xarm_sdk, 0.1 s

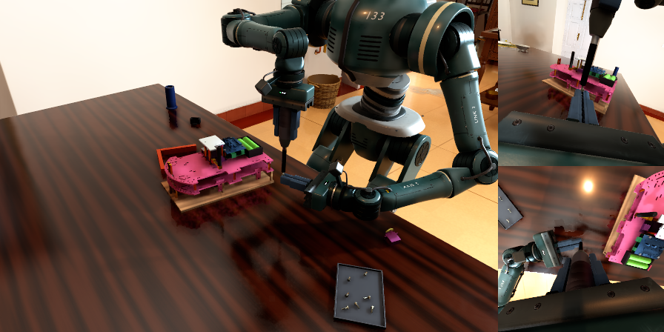R 437 79 225, 1 1 -100, 34 -94 -1, 31. L 435 88 95, 34 -94 -1, -94 -34 0, 2. Base. Camera 1031 685 634, -53 -67 -51, -78 62 0
right.set_servo_cartesian([437.4, 79.3, 224.9, -179.7, -0.4, 20.1])
right.set_gripper_position(243)
left.set_servo_cartesian([435.2, 87.9, 94.7, 166.4, -89.5, -56.4])
left.set_gripper_position(13)
base.move(0.0, 0.0, 0.0)

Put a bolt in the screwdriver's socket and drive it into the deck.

right.set_servo_cartesian([436.7, 78.3, 221.8, -179.9, -0.3, 20.1])
right.set_gripper_position(2)
left.set_servo_cartesian([435.8, 87.6, 98.6, 2.6, -89.9, 107.5])
left.set_gripper_position(4)
base.move(-0.1, -0.2, 0.0)
